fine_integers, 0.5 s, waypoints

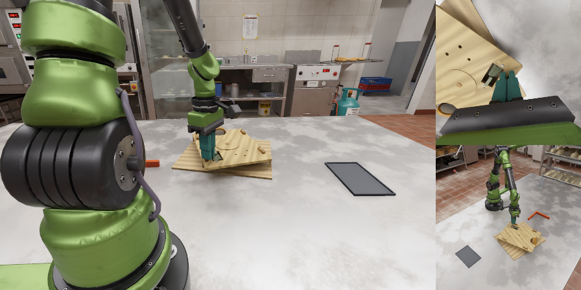R 313 -108 60, 0 -1 -100, -85 53 0, 6. Camera -174 -122 314, 90 -2 -43, -3 -100 -1
31343,-10824,5965,15132,-27451,103,602

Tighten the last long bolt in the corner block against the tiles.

31007,-10530,5960,3818,-31110,108,347
